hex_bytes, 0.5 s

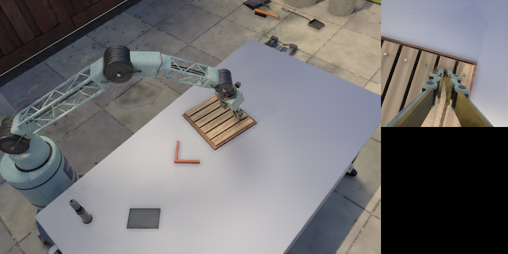R 120 1354 1146, 23 95 20, 67 -1 -74, 6. Base. Camera 1404, -8 78 62, 99 10 0

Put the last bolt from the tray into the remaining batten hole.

7F37FE82C800800800FFF800800800
